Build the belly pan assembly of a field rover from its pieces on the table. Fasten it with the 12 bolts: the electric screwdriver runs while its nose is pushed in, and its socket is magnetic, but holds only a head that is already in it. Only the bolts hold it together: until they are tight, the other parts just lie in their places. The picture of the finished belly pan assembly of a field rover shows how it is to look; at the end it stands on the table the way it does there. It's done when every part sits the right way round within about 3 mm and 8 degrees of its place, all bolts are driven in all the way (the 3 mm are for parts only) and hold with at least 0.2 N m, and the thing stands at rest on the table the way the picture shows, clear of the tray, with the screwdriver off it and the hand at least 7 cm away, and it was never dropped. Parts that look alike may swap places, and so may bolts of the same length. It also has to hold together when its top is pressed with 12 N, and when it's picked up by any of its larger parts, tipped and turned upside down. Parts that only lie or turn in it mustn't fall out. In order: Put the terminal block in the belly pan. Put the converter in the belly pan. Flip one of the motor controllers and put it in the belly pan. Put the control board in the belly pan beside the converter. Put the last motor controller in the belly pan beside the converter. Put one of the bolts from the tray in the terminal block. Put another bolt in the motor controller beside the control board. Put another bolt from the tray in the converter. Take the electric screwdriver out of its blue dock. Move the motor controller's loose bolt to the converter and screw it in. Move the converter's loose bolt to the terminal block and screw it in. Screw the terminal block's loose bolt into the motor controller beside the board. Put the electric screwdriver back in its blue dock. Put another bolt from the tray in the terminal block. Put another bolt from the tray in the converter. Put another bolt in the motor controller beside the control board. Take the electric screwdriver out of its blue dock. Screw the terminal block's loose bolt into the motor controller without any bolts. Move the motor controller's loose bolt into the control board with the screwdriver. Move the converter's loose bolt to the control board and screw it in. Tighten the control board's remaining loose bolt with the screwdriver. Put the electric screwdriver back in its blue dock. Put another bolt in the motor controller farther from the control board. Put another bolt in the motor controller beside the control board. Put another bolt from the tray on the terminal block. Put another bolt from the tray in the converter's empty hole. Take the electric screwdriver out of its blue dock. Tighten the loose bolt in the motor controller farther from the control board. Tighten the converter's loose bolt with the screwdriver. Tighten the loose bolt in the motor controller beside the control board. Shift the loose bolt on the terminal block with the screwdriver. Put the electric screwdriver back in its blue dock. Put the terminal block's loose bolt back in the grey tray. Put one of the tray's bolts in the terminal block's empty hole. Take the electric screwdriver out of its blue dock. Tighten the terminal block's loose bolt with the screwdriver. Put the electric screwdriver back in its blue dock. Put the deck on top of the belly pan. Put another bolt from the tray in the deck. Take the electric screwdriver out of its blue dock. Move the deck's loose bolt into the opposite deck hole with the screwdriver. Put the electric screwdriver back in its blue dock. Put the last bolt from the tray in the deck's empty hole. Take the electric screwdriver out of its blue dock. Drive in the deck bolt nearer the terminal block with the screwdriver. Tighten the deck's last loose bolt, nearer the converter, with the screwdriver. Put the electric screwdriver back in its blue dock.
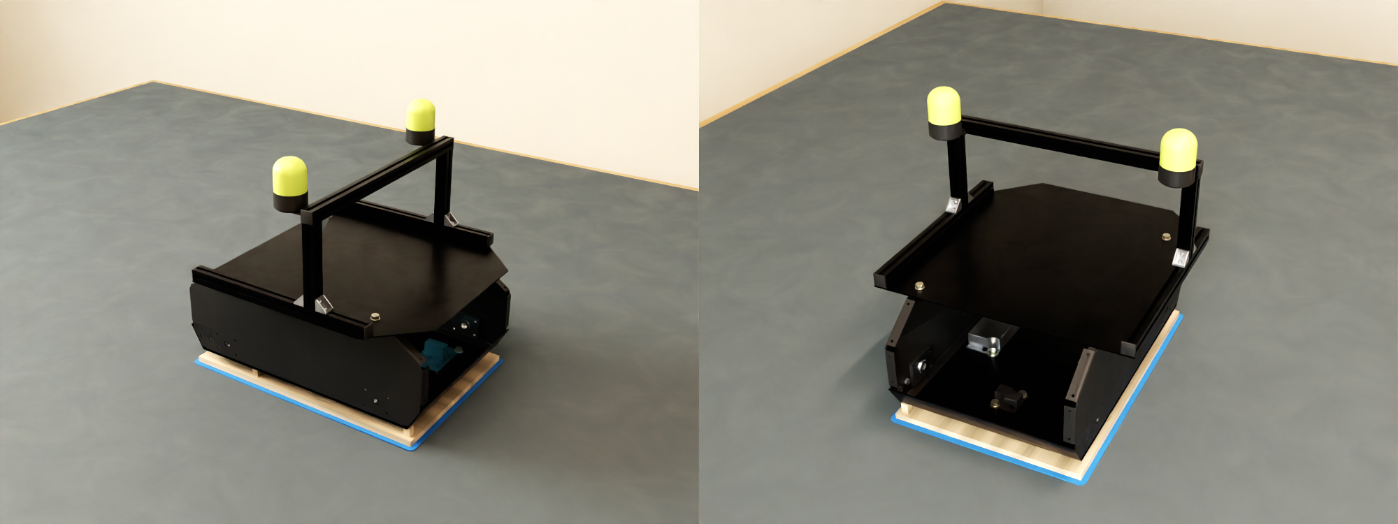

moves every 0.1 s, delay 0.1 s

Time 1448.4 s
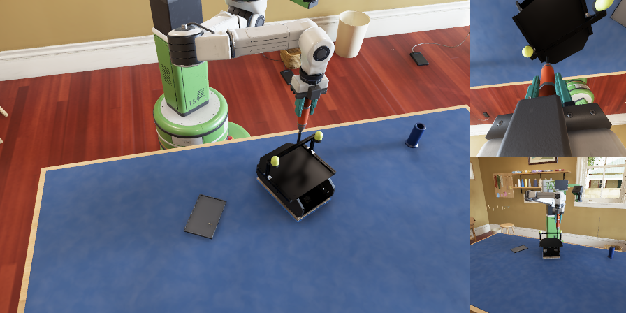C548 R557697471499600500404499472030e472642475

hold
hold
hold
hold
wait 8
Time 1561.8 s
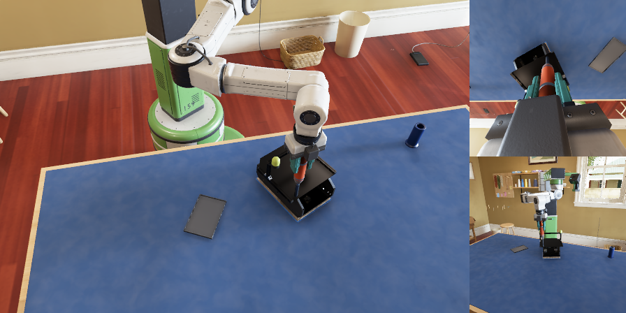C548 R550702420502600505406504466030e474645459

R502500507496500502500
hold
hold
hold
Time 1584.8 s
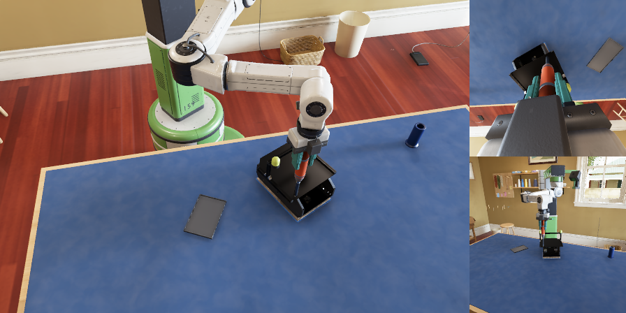C548 R551701422499600500406499466030e474644460

hold
R501499500
R501500500
hold
hold
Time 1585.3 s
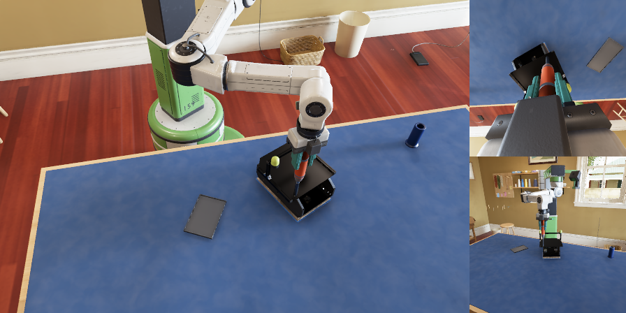C548 R551702422499600501406499466030e474644460

R500499500
hold
hold
hold
hold
hold
hold
hold
hold
hold
R500500500
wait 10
R500501500
R500502500
R500503500
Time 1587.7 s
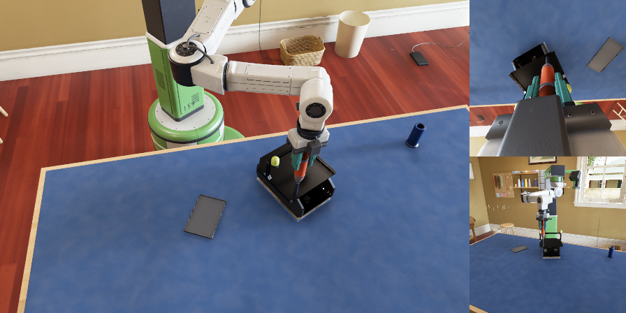C548 R551702422499600501406499466030e474644460

hold
hold
R500502500
R500503500
hold
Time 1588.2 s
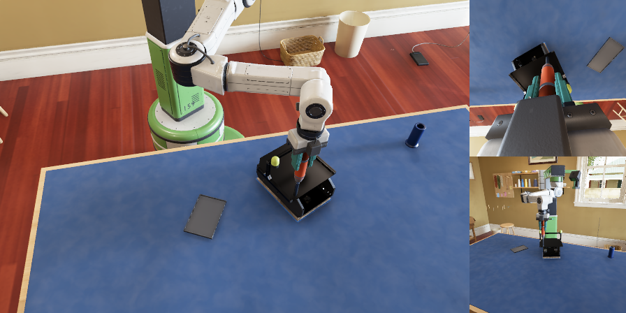C548 R551702422499600501406499466030e474644460

hold
hold
hold
hold
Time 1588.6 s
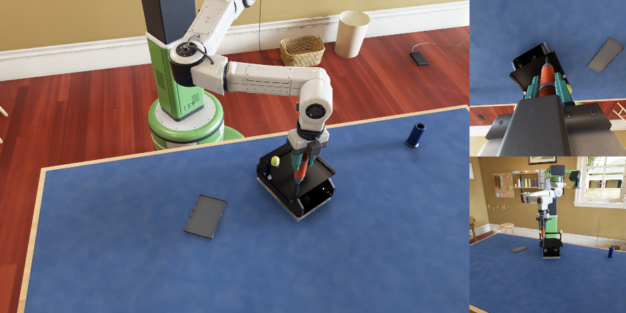C548 R551702422499600501406499466030e474645460

R500503500
hold
hold
hold
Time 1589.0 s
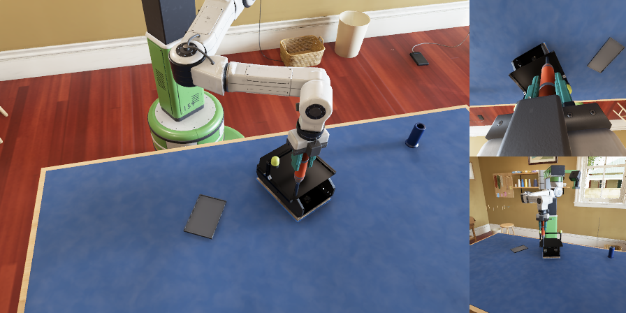C548 R551703422499600501406499466030e474645460

hold
hold
R500503500
hold
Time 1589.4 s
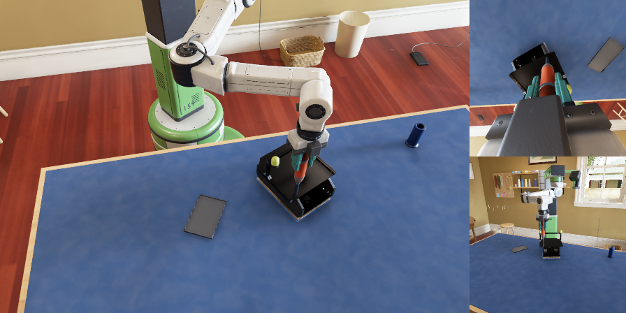C548 R551703422499600501406499466030e474645460

hold
hold
hold
hold
